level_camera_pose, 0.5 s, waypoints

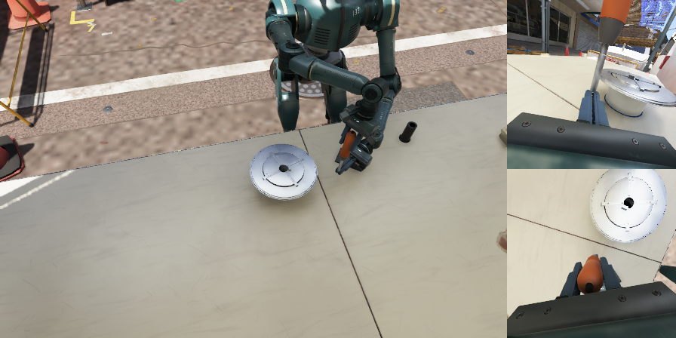R 314 891 710, -19 97 -18, -68 0 73, 32. L 324 1061 719, -73 6 -68, -68 0 74, 2. Base. Camera 1914, 0 83 56, 100 0 0
R578723427481597482432500573032 L581765430427506432432500574002 B500500500

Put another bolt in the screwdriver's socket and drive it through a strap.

R578723428481597482432500573000 L581766430427505432432500573012
